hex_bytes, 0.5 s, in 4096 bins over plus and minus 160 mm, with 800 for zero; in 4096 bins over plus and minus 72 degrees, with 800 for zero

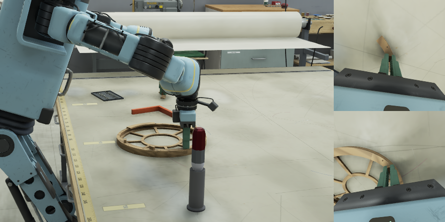R 75 585 1642, 1 100 0, 5 0 -100, 7. L -3 596 2370, -1 100 0, 90 1 -43, 7. Base. Camera 620, 1 28 96, 100 -2 0

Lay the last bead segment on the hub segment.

7DA8537027FB7F9820CDC5FA9155AB7F7804B23FFF800800800
